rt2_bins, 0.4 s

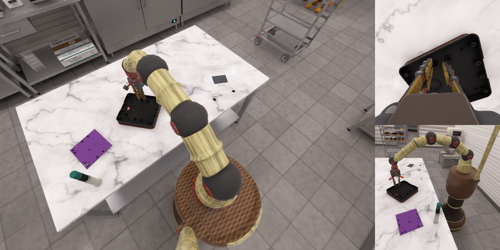R 801 -46 72, 0 0 -100, -95 -32 0, 30. Base. Camera 34 151 976, 37 -30 -88, -62 -78 1

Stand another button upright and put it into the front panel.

0 96 75 151 129 124 175 197 128 128 128
